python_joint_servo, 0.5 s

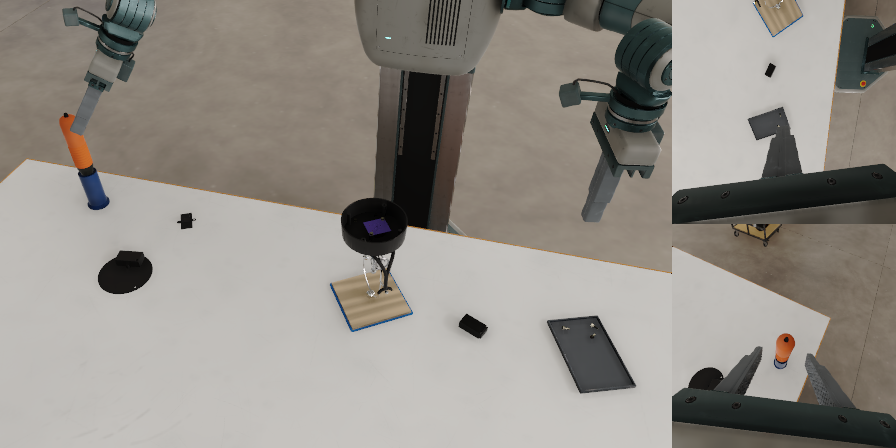R joints 101 91 -101 129 -123 100 -74, 436 -624 989, 20 -53 -83, -94 -33 -1, 75. L joints 88 58 -73 114 -85 104 -23, 536 331 1030, 0 0 -100, -98 -18 0, 0. Torso joints 688. Base. Camera 1274 125 1626, -71 -19 -68, -26 97 -1
right.servo_j([1.769, 1.585, -1.763, 2.250, -2.150, 1.746, -1.297])
right.gripper.move(0.075)
left.servo_j([1.528, 1.008, -1.267, 1.984, -1.481, 1.819, -0.403])
left.gripper.move(0.000)
torso.move(0.688)
base.move(0.000, 0.000, 0.000)

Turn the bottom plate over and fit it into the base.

right.servo_j([1.778, 1.437, -1.666, 2.076, -1.885, 1.760, -0.743])
right.gripper.move(0.072)
left.servo_j([1.527, 1.009, -1.268, 1.985, -1.482, 1.818, -0.403])
torso.move(0.689)
